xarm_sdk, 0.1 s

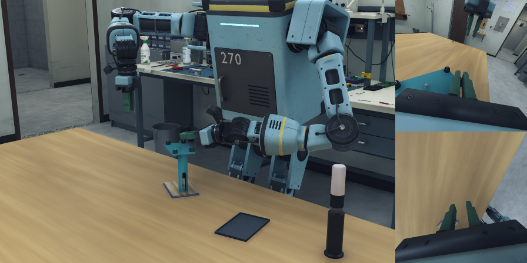R 366 -289 231, 0 0 -100, -86 -50 0, 24. L 322 -48 166, 26 -95 -20, -96 -27 2, 6. Base. Camera 1469 1200 650, -67 -69 -27, -72 70 -1
right.set_servo_cartesian([366.3, -289.2, 230.9, 179.8, 0.1, -59.7])
right.set_gripper_position(187)
left.set_servo_cartesian([322.0, -48.3, 166.4, 174.4, -78.4, -69.0])
left.set_gripper_position(47)
base.move(0.0, 0.0, 0.0)

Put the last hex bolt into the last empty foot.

right.set_servo_cartesian([366.2, -289.2, 230.6, 179.8, 0.1, -59.7])
left.set_servo_cartesian([322.1, -47.8, 166.2, 174.4, -78.4, -69.1])
left.set_gripper_position(0)
base.move(-0.1, 0.1, 0.0)
